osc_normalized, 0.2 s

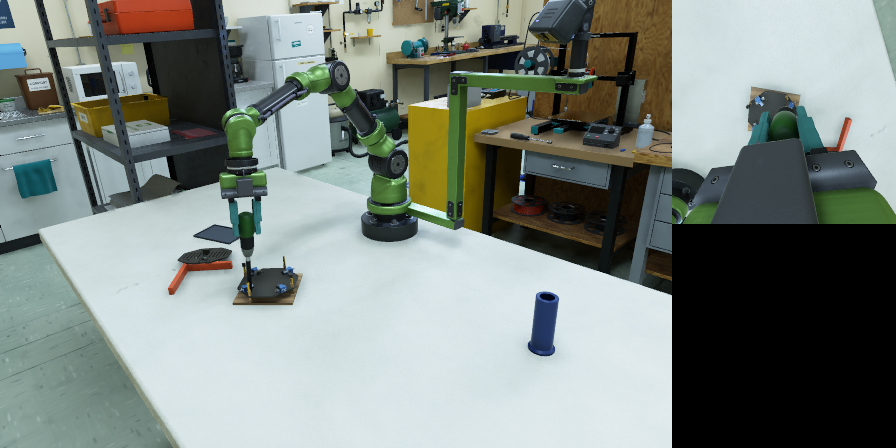R 509 78 191, 13 11 -99, 91 -40 7, 36. Camera 946 965 590, -56 -73 -38, -77 63 -6

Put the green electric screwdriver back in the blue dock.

[-0.032, -0.010, 0.007, 0.005, -0.052, 0.007, 1.00]
